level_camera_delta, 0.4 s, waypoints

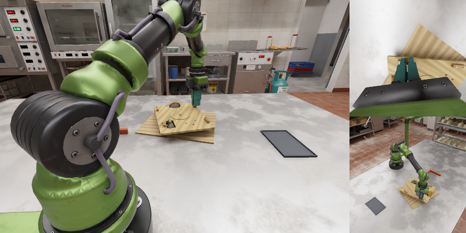R 93 255 688, 1 100 0, 46 0 -89, 9. Camera 314, -1 43 90, 100 1 0

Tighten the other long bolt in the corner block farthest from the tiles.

R500500500500500500494
